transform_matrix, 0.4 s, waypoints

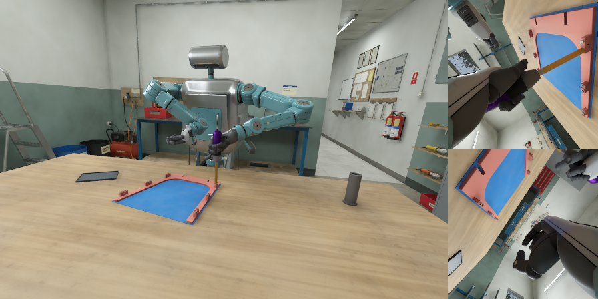R 483 -14 158, 69 -69 -19, 71 71 0, 5, tips 17 32 106, 18 62 108, 6 43 74. L 559 256 159, 93 0 -37, 2 100 5, 0, tips 66 -95 79, 21 -30 76, 5 -27 62. Base. Camera 1191 588 353, -89 -39 -24, -41 91 4
right matrix: -0.139 0.706 0.695 0.483 0.134 0.709 -0.693 -0.014 -0.981 -0.004 -0.193 0.158; gripper: 0.005; thumb: 0.017 0.032 0.106; index: 0.018 0.062 0.108; middle: 0.006 0.043 0.074
left matrix: -0.369 0.021 0.929 0.559 0.052 0.999 -0.002 0.256 -0.928 0.047 -0.369 0.159; gripper: 0.000; thumb: 0.066 -0.095 0.079; index: 0.021 -0.030 0.076; middle: 0.005 -0.027 0.062
base: 0.000 0.000 0.000

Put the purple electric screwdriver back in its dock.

right matrix: -0.140 0.706 0.694 0.483 0.134 0.708 -0.693 -0.014 -0.981 -0.004 -0.194 0.158; gripper: 0.006; middle: 0.006 0.044 0.074
left matrix: -0.367 0.020 0.930 0.558 0.051 0.999 -0.001 0.258 -0.929 0.047 -0.367 0.158; thumb: 0.064 -0.095 0.080; index: 0.022 -0.030 0.067; middle: 0.005 -0.033 0.058
